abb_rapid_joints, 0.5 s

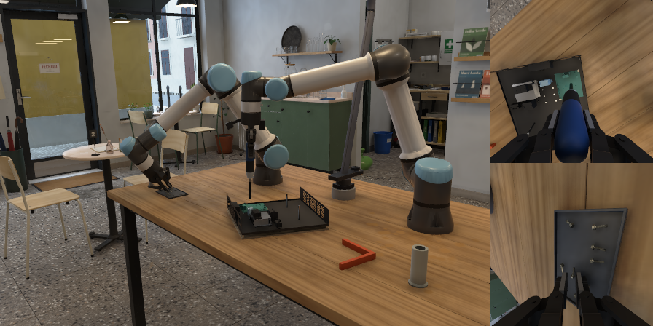R joints -29 33 95 94 108 -114, 520 -605 34, -62 -1 -79, 79 1 -62, 12. L joints 46 19 82 104 90 8, 405 -127 249, 3 -3 -100, -61 -79 0, 32. Camera 1422 1109 567, -61 -76 -22, -78 63 -3
T_ROB_R: MoveAbsJ [-28.7,32.6,95.4,93.8,108.0,-113.9], vmax, fine, tool0;
T_ROB_R: g_MoveTo 11.6;
T_ROB_L: MoveAbsJ [45.9,19.2,82.4,103.7,90.2,8.3], vmax, fine, tool0;
T_ROB_L: g_MoveTo 32.4;

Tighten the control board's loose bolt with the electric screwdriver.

T_ROB_R: MoveAbsJ [-28.2,33.7,93.7,93.1,107.8,-113.5], vmax, fine, tool0;
T_ROB_R: g_MoveTo 12.0;
T_ROB_L: MoveAbsJ [42.7,10.3,96.3,108.3,90.3,5.2], vmax, fine, tool0;
T_ROB_L: g_MoveTo 0.0;
